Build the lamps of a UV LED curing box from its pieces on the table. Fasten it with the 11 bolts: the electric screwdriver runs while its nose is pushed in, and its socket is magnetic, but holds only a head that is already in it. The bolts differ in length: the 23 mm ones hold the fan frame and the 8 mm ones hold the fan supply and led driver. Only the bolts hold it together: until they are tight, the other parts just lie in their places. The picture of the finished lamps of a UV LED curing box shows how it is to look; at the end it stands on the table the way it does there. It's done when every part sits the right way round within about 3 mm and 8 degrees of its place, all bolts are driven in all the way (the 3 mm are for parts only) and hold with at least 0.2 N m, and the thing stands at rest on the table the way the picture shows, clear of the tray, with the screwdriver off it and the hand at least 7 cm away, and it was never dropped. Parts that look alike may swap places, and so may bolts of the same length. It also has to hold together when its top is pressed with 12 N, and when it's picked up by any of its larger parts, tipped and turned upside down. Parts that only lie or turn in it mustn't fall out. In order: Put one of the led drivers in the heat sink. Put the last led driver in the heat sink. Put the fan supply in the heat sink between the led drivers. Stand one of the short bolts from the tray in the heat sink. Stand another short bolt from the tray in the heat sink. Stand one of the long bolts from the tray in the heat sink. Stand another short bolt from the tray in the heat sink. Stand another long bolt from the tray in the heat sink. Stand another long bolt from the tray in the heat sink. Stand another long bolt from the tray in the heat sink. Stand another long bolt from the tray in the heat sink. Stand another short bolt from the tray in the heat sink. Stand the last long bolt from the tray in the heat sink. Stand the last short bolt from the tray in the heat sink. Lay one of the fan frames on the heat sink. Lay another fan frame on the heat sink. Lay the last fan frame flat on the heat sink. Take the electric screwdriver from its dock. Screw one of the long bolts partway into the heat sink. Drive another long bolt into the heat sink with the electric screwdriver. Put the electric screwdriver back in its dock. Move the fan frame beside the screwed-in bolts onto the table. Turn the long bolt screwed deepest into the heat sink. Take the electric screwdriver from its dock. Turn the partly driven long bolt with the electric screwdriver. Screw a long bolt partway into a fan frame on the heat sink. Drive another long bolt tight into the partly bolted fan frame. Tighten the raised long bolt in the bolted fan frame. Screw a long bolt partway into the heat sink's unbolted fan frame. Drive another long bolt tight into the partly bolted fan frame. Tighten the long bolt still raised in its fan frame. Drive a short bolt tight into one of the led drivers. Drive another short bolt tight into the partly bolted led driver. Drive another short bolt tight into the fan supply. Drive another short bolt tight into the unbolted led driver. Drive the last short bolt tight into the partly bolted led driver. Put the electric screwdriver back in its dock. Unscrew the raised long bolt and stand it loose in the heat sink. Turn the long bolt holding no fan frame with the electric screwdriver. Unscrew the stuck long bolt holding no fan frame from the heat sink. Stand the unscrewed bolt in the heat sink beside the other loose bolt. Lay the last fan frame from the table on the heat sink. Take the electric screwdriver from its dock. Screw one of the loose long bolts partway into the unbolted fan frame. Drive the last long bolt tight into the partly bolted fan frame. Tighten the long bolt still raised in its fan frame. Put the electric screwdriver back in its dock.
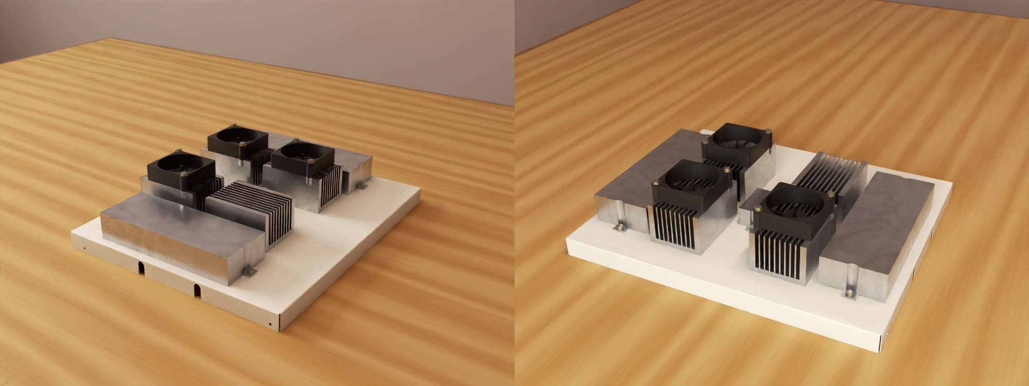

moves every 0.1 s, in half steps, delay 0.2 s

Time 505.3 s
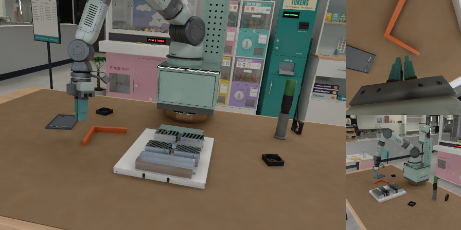C519 R419589480498599483559487420011e454459507

R426526558501564502500
R438528552499554503500
R457530539498538501500
R475532524500522500500
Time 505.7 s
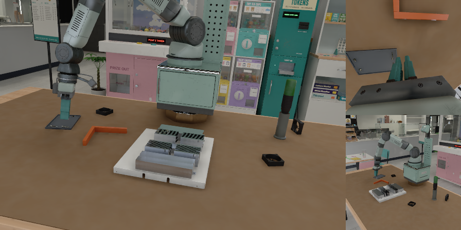C519 R402594493490599486514488402011e448466508

R491524508
R497514502
R500508500
R500506500
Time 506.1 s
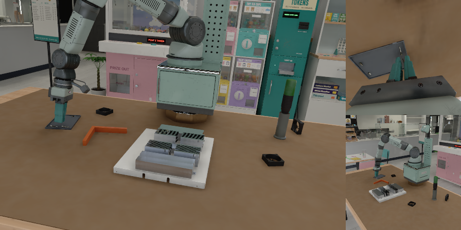C519 R398599497488599487500487401011e445471508

R500506500
R500506500
hold
hold
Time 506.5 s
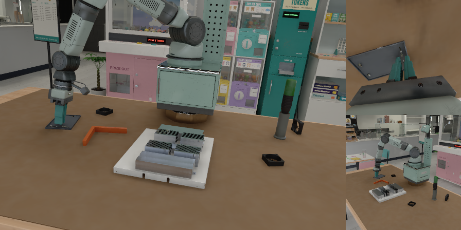C519 R398601497488599487500487401011e444472508

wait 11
R500502500
R498506501
R498510501
R498512501
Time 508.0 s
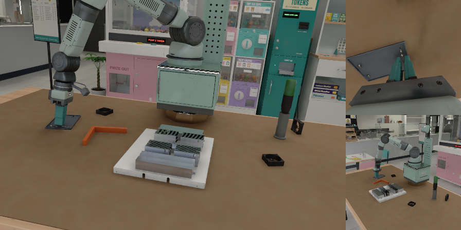C519 R398601497488599487500487401011e444472508

R497512499
R497512499
R500512500
hold
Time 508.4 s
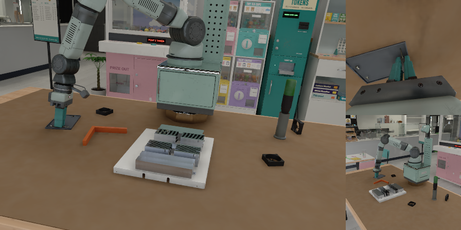C519 R397603497488599487500487401011e443474509

R500510500501498502495
hold
hold
hold
hold
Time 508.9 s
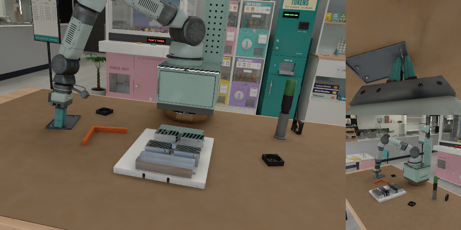C519 R397603497488599488501488401006e443474509

hold
R500510500500502500497
hold
hold
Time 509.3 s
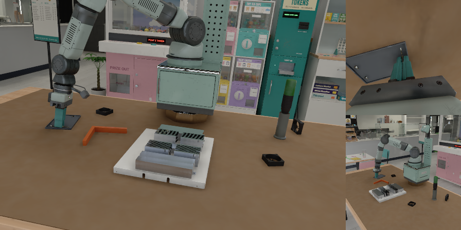C519 R397603497488599487501488401005e443474509

R500510500500500500506
R500510500500500500514
R500510500501500502506
hold
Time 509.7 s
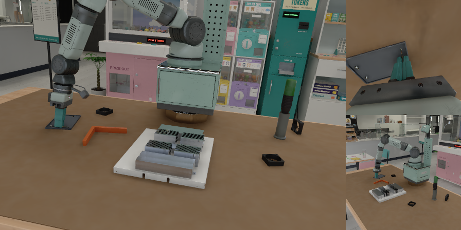C519 R397603497489599487501487401007e443474508

hold
R503508501
R503502501
R503496501
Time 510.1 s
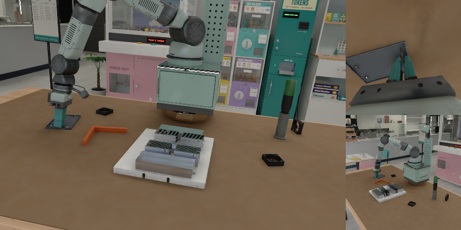C519 R397603497488599488501488401012e443474508

R501490502
R501488502
R500490500
hold
